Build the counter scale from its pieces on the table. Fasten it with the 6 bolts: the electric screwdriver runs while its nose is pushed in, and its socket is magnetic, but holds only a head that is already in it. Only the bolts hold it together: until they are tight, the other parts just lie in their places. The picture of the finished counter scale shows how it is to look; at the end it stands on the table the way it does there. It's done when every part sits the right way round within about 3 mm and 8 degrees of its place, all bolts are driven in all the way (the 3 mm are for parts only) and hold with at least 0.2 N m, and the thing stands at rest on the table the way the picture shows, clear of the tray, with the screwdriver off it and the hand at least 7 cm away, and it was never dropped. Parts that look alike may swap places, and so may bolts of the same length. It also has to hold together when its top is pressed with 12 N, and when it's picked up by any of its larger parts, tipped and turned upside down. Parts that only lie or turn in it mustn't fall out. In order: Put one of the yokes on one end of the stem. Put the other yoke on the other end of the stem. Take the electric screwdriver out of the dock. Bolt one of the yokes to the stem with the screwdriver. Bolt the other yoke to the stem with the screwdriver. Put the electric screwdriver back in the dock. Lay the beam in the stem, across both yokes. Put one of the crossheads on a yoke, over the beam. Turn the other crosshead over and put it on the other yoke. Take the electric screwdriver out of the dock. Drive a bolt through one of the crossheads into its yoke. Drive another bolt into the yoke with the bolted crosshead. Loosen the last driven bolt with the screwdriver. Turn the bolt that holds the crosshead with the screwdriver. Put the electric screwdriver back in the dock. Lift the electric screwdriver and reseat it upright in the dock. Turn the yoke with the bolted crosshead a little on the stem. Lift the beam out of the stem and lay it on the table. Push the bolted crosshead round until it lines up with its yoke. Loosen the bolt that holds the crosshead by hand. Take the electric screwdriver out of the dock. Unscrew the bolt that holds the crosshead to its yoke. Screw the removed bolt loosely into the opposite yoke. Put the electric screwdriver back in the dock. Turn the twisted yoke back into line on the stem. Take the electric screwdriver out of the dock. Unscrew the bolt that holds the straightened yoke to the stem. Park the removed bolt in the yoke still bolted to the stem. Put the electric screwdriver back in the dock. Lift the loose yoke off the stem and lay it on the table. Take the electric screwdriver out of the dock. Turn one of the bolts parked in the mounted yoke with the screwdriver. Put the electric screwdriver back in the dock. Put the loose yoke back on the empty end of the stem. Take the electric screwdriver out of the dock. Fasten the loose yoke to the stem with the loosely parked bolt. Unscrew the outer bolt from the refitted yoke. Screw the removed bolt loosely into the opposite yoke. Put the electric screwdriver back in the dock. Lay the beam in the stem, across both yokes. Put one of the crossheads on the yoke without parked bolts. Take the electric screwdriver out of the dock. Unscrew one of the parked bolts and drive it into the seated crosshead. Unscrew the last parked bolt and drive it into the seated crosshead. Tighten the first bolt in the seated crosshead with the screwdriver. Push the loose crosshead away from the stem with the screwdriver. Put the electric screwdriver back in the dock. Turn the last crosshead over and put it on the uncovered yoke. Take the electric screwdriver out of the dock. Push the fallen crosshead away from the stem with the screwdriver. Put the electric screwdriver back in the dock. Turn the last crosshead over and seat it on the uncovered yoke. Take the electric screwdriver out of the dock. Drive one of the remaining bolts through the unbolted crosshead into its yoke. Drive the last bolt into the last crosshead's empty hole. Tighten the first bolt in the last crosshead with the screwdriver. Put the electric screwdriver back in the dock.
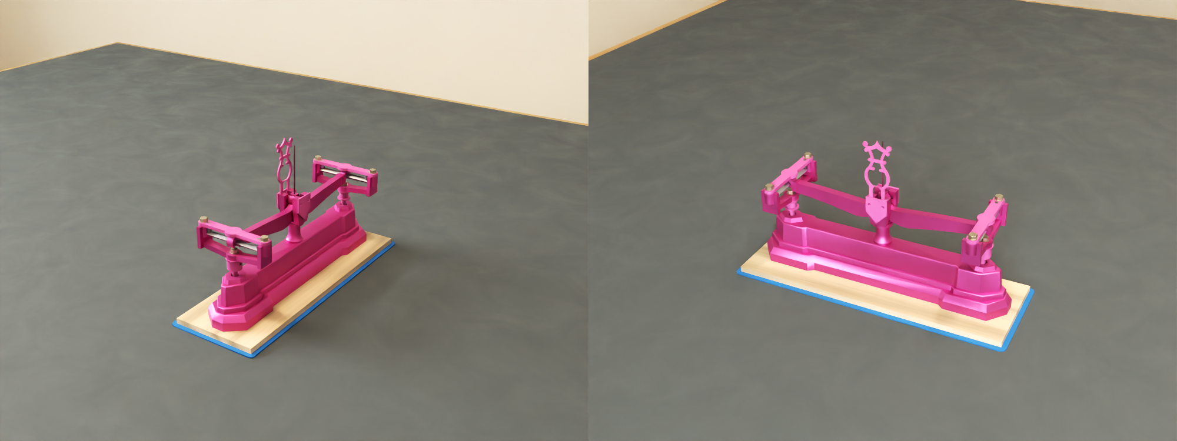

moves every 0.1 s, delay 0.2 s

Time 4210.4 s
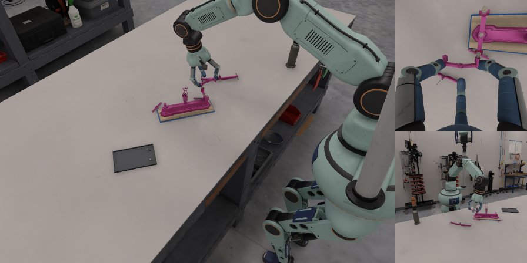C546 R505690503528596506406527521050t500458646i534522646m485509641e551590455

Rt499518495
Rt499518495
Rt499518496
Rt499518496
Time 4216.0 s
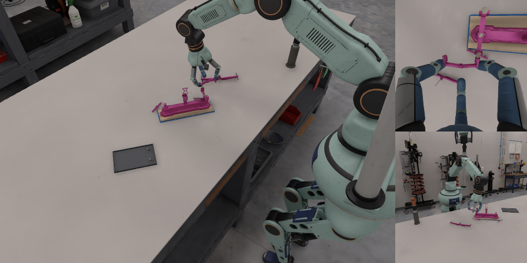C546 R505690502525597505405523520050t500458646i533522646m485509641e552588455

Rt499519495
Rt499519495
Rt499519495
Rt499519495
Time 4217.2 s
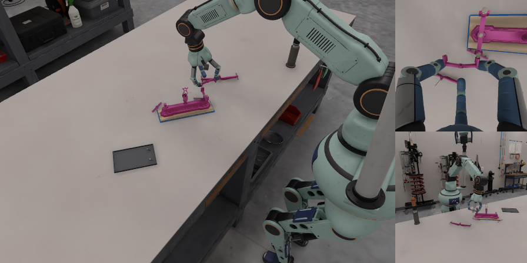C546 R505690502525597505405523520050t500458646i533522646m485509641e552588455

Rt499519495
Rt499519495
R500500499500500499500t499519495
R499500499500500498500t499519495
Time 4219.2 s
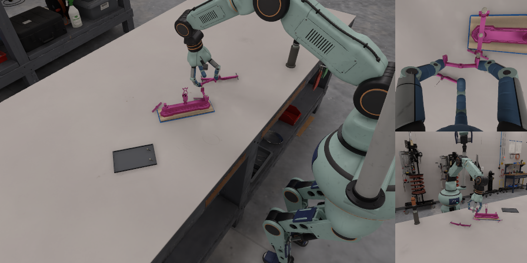C546 R505690502527596505405525520050t500458646i533522646m485509641e551589455

R500500499500500499500t499519495
Rt499519495
Rt499519495
Rt499519495
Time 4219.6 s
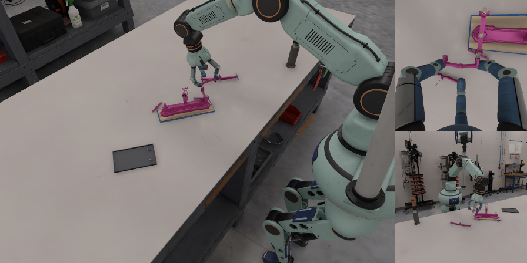C546 R505690502528596506406526520050t500458646i533522646m485509641e551589455

Rt499519495
Rt499519495
Rt499519495
Rt499519495
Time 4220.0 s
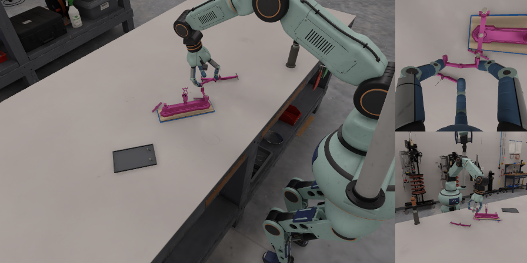C546 R505689502528596506406526520050t500458646i533522646m485509641e551589455

Rt499519495
Rt499519495
Rt499519495
R500500499500500500500t499519495
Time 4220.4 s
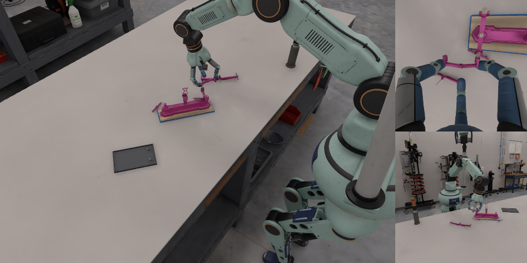C546 R505689502528596506406526520050t500458646i533522646m485509641e551589455

R500500499500500501500t499519495
R500500499499500501500t499519495
Rt499518495
R500500499t499518495
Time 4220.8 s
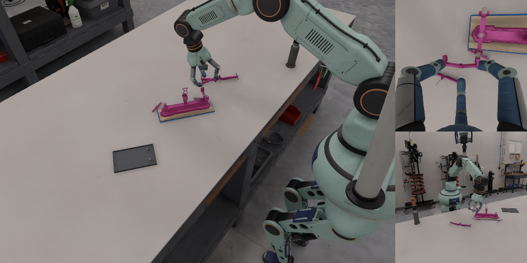C546 R505689502527596506405525520050t500458646i533522646m485509641e551589455

Rt499518495
Rt499518496
Rt499518496
Rt499518496
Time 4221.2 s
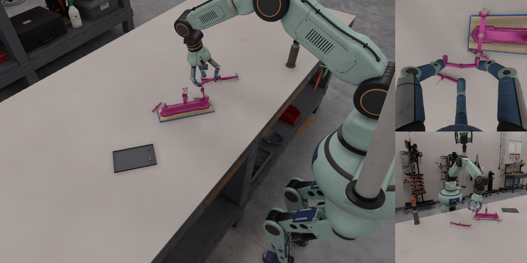C546 R505689502527596505405525520050t500458646i533522646m485509641e551589455

Rt499518496
Rt499518496
Rt499518496
Rt499518495
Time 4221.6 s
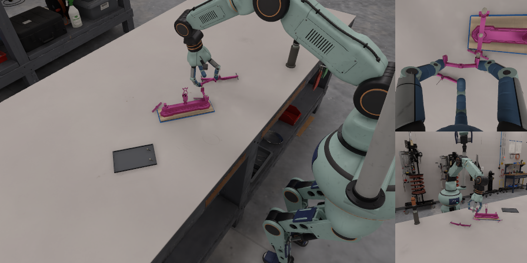C546 R505689502527596505405525520050t500458646i533522646m485509641e551589455

R500500499500500501500t499518495
Rt499518496
Rt499518496
R500500499499499501500t499518496
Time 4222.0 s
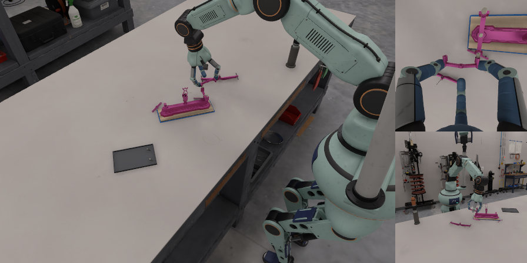C546 R505689502526596505405525521050t500458646i534522646m485509641e552588455

Rt499518495
Rt499518495
Rt499518495
Rt499518496
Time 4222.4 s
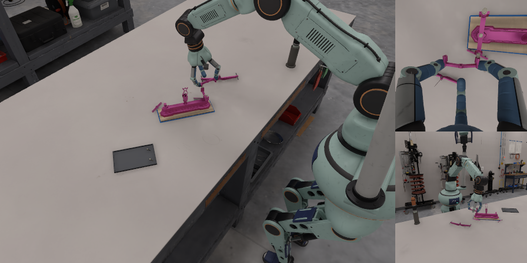C546 R505690502525597505405524520050t500458646i533522646m485509641e552588455

Rt499518496
Rt499518496
Rt499518495
Rt499518495
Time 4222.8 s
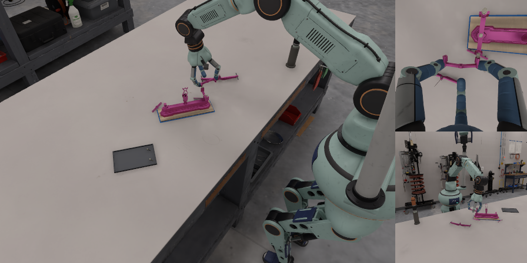C546 R505690502525597505405524520050t500458646i533522646m485509641e552588455

Rt499518496
R500500499500500500500t499518496
Rt499518496
R500500499500500499500t499518495
